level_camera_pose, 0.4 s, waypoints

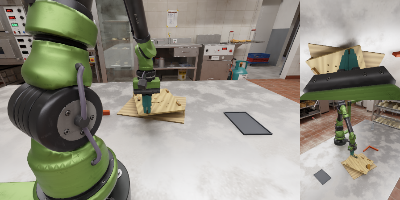R -15 264 480, 0 100 0, -100 0 -8, 5. Camera 314, -1 43 90, 100 1 0
R496566370500600500400500492005

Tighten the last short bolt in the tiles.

hold
